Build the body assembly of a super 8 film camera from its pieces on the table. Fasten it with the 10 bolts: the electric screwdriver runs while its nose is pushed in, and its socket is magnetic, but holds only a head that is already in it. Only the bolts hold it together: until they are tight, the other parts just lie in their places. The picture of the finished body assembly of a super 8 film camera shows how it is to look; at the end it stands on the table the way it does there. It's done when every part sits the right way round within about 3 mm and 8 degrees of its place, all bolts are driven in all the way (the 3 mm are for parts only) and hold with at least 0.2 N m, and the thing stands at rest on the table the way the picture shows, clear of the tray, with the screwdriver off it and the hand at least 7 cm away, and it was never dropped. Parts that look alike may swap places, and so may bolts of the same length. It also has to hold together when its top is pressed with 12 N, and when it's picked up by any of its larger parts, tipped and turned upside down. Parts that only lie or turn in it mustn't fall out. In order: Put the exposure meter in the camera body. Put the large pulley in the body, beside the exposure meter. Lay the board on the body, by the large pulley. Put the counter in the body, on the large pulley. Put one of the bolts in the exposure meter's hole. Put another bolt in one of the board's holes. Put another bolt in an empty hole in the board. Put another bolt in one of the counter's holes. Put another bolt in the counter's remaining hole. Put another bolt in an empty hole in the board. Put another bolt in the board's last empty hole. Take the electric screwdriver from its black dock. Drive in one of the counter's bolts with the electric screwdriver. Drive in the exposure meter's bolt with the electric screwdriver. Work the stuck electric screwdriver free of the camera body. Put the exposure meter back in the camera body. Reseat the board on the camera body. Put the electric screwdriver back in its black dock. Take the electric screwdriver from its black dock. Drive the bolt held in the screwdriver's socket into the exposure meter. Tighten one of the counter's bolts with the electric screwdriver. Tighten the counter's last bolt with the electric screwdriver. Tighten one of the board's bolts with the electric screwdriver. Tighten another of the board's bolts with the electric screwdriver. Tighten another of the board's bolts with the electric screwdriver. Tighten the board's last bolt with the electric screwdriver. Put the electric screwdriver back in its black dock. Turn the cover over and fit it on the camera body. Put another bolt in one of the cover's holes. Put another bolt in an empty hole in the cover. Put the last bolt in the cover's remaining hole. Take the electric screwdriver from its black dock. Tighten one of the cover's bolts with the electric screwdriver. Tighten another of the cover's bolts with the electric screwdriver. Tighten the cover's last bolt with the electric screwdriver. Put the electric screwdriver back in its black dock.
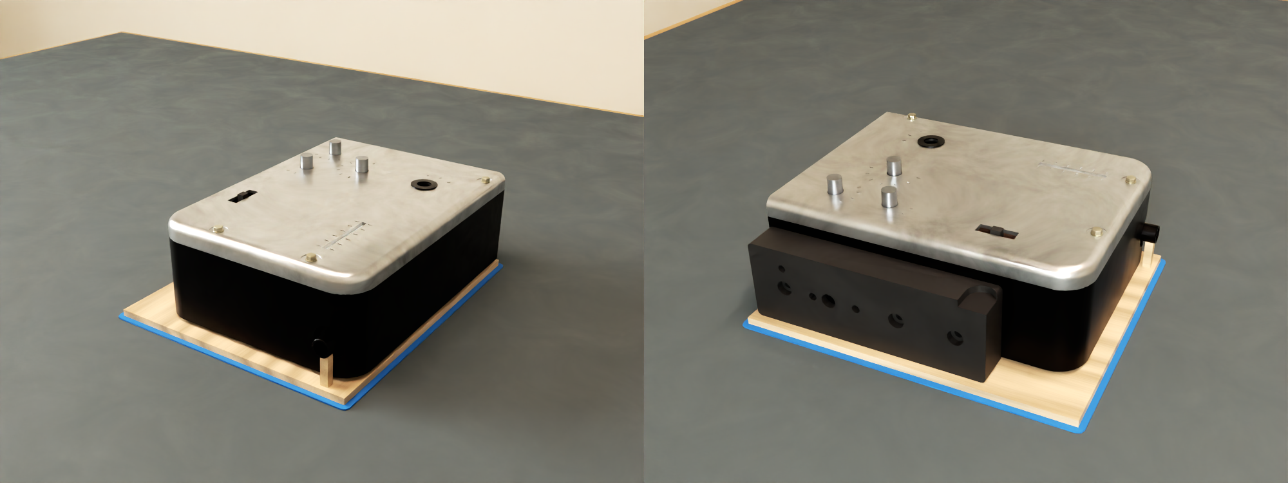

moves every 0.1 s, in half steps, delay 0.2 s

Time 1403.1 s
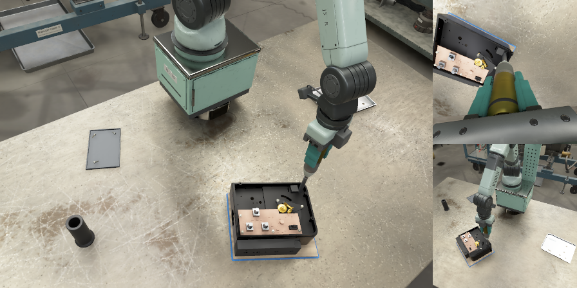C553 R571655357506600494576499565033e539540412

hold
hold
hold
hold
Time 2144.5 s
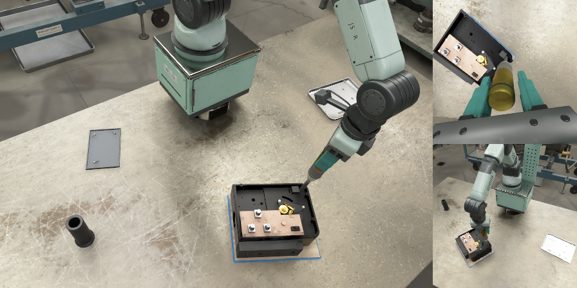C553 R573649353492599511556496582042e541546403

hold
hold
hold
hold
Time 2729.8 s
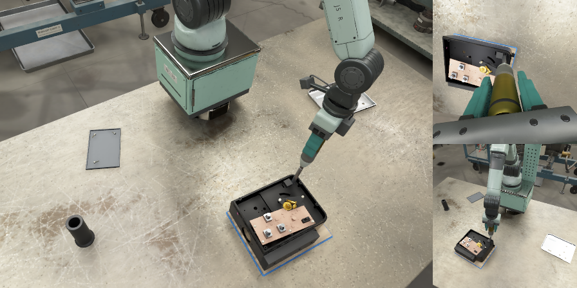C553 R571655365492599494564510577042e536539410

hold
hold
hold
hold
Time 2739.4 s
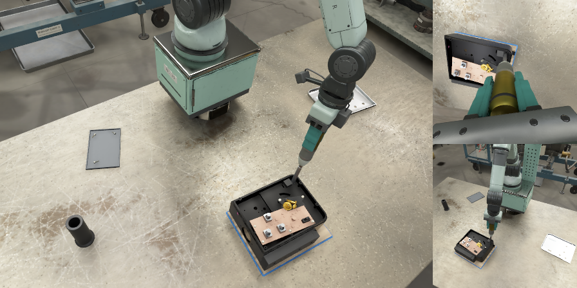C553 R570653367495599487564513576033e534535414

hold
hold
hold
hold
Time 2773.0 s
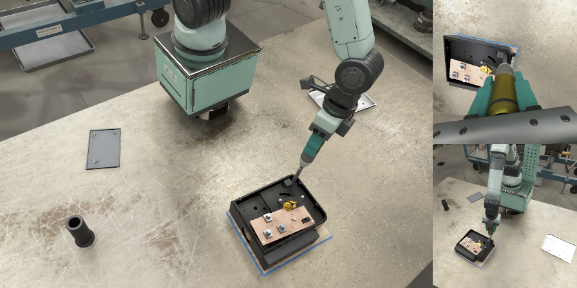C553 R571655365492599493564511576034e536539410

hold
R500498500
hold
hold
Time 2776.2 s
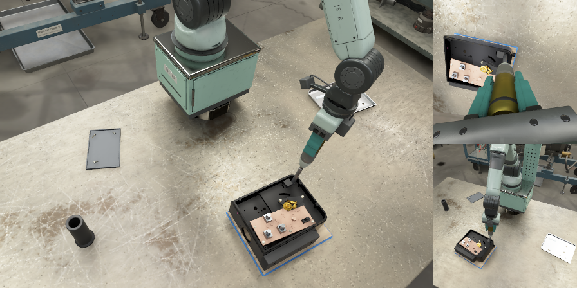C553 R570655365492599494564510576033e535538410

R499500510493498500500
R497500507495498496500
R495500508497498495500
R494500506497500495500
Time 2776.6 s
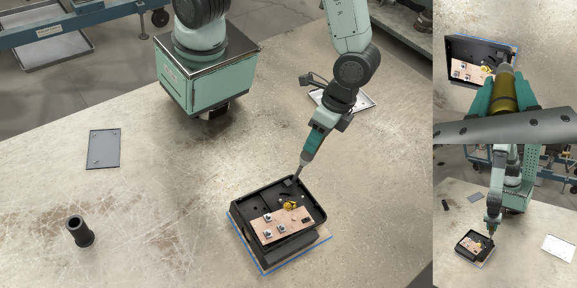C553 R570655366493599489563513576033e536537413

R490500504499500491500
R490500504499498491500
R495500503
hold
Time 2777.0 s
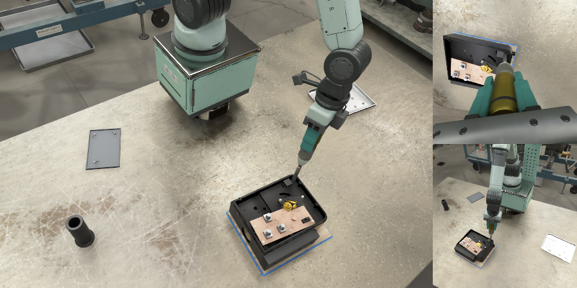C553 R569654367498599488564511576033e533535414

R500500504499500498500
R504500510497500502500
R504500510495502503500
R504502510497500502500
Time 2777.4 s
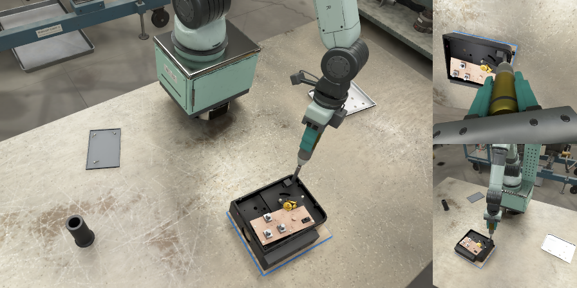C553 R568654367498599486564511576033e532535414

R501504506
R498502504
R497500502501500497500
R493500500504500495500
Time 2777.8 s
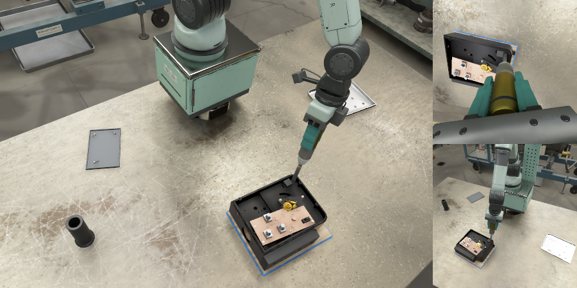C553 R569654368497599484564514575033e534535416

R493500497506498494500
R493500497
R496500500503500498500
hold
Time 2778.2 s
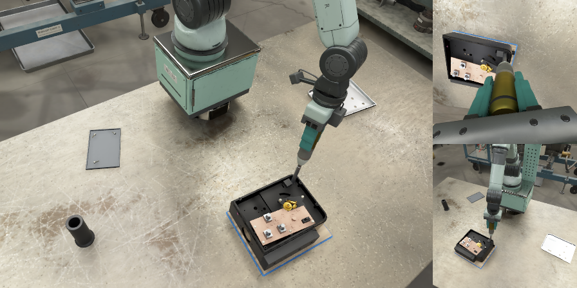C553 R568654367500599486564511576033e532534415

R500500507498500501500
R501502509
R500502507498500501500
hold
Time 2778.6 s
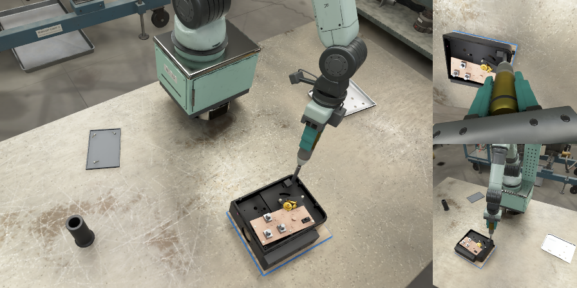C553 R568654368499599486564511576033e531534415

R498500504
hold
hold
R500500504
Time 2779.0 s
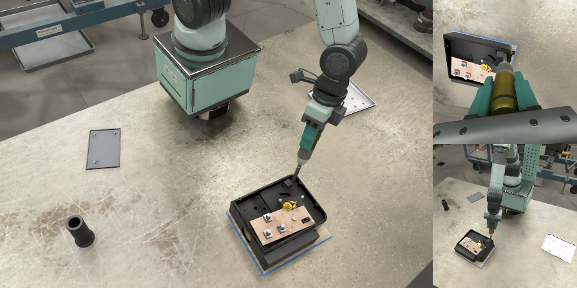C553 R568653368499599486564511576033e531534415

hold
hold
hold
hold
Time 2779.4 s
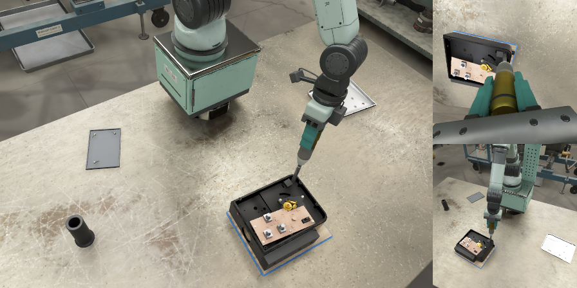C553 R568653368499599485564512576033e531534415

hold
hold
hold
hold
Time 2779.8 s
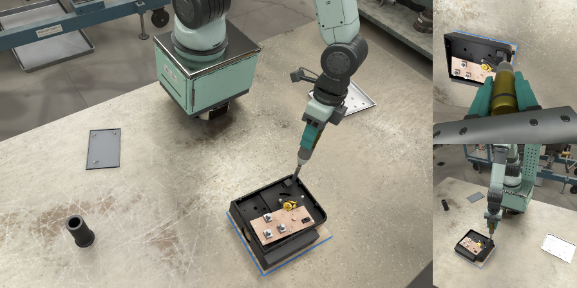C553 R568653368499599485564512576033e532534416

hold
hold
hold
hold
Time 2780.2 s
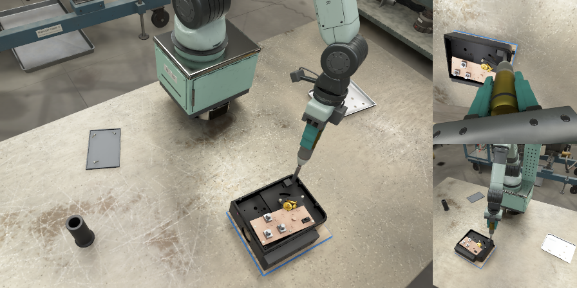C553 R568653368499599485564512576033e532534416

hold
hold
hold
hold
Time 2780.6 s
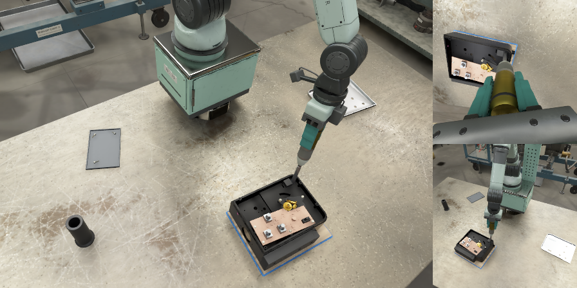C553 R568653368499599485564512576033e532534416

hold
R497504507497502499500
R496502509496502498500
R493502507499502494500
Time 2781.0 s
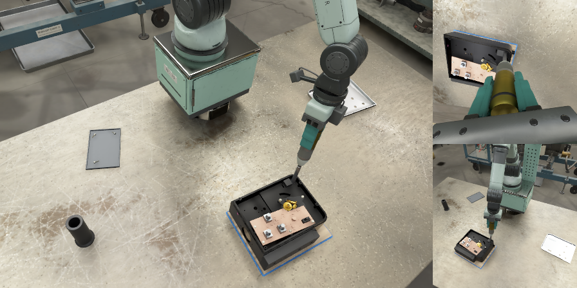C553 R568653368499599485564512576033e531534416

R493502504
R491502501503500493500
R491502496505500492500
R489500493507498493500
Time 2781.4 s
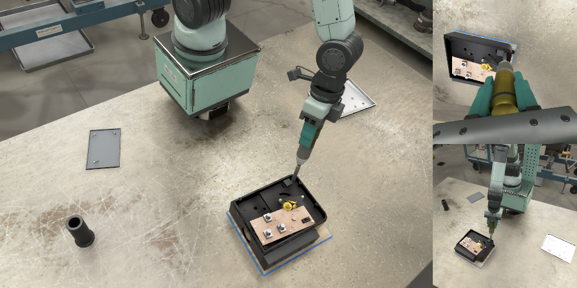C553 R567652368502599484564511576033e530533417

R490502495507498493500
R491500496507500493500
hold
R495504503502500496500
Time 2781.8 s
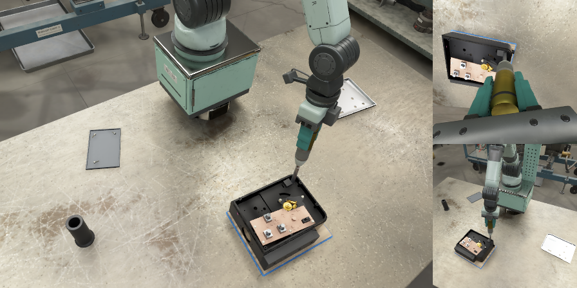C553 R566652367505599488564506576032e526533414

R495502508496500498500
R495500510496500498500
R495502510496500498500
R494502509498500497500
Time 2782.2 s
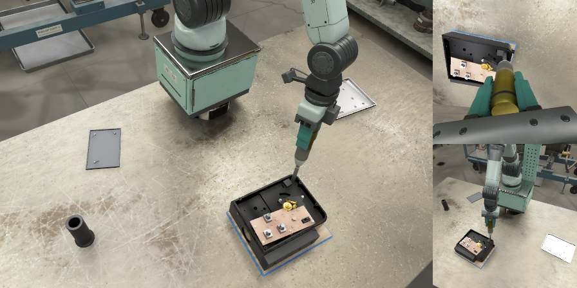C553 R566652367506599486564507576033e526532415

hold
R497502502502502499500
R494502499505500497500
R495500496508500497500
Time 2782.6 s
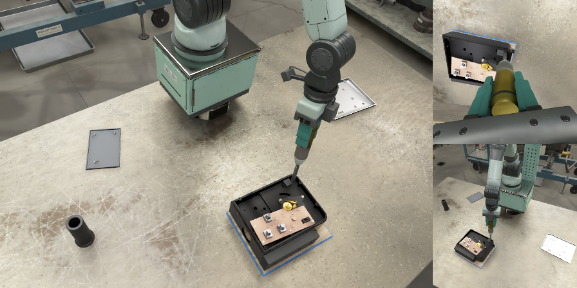C553 R565651368506599485564507576033e526532416

R497502495507498496500
R495500496507500496500
hold
R495502503502500496500
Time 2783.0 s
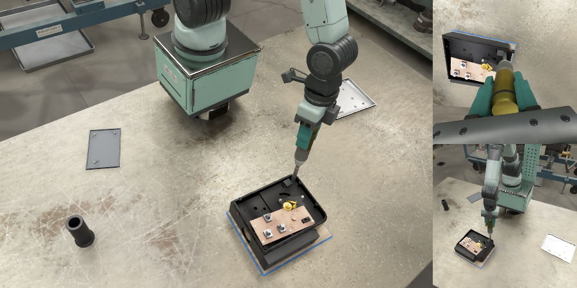C553 R565651367506599489564505577033e525532414

R495502508500500496500
R494502509498500497500
R494502506
hold
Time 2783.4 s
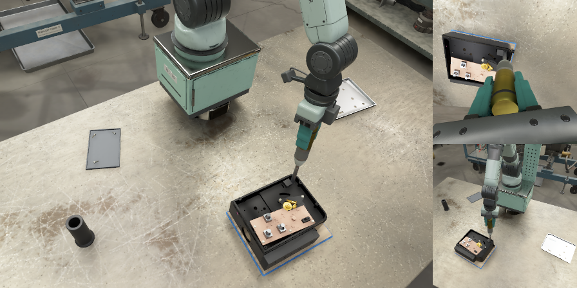C553 R565651367507599487564506576033e525532414

R494500501
hold
hold
hold
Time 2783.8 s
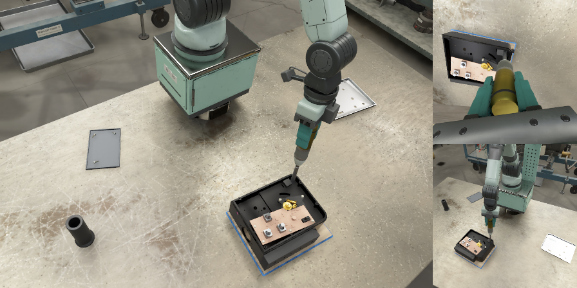C553 R565651367507599487564506577033e525532415

hold
hold
hold
hold
